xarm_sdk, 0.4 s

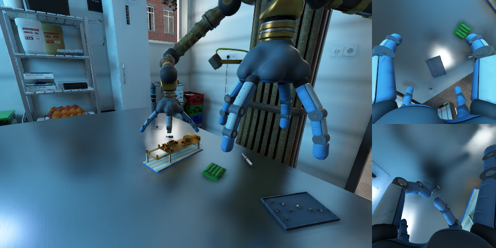R 522 -184 29, 0 0 -100, 56 83 0, 14, tips 0 -22 159, 139 0 163, 0 12 156, -139 0 163. L 601 335 213, 0 0 -100, 0 -100 0, 195, tips 0 110 179, 110 0 179, 0 -110 179, -110 0 179. Base. Camera 945 519 345, -57 -76 -32, -80 60 1
right.set_servo_cartesian([522.2, -184.2, 29.5, -179.9, 0.1, 145.7])
right.set_gripper_position(63)
right.move_thumb(0.0, -21.9, 158.6)
right.move_index(139.3, -0.1, 163.2)
right.move_middle(0.2, 12.1, 156.3)
right.move_ring(-139.3, -0.1, 163.1)
left.set_servo_cartesian([600.9, 334.9, 213.1, -179.9, -0.1, -0.2])
left.set_gripper_position(850)
left.move_thumb(0.0, 109.8, 178.8)
left.move_index(109.8, 0.0, 178.8)
left.move_middle(0.0, -109.8, 178.8)
left.move_ring(-109.8, 0.0, 178.8)
base.move(0.0, 0.0, 0.0)

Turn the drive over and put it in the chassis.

right.set_servo_cartesian([522.3, -184.3, 29.6, -179.9, 0.1, 145.6])
right.set_gripper_position(113)
right.move_thumb(0.0, -22.9, 162.6)
right.move_index(146.3, -0.1, 157.2)
right.move_middle(0.2, 23.1, 162.3)
right.move_ring(-146.3, -0.1, 157.2)
left.set_servo_cartesian([601.1, 335.0, 213.0, -179.9, -0.1, -0.2])
base.move(0.0, -0.1, 0.0)
